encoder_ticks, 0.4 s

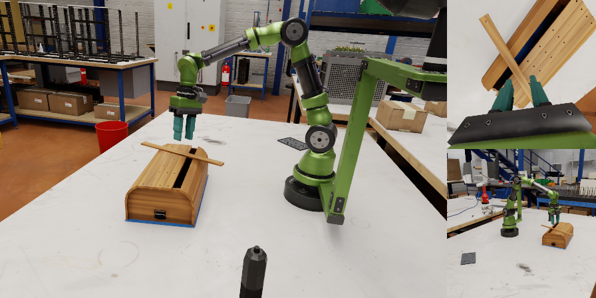R joints 15 19 19 97 -17 73 15, 424 39 176, 3 16 -99, 56 82 15, 36. Camera 163 890 493, 14 -92 -37, -98 -18 7
2214,2269,2263,3153,1850,2879,2224,36

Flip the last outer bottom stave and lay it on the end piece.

2161,2318,2268,3115,1715,2904,2130,36
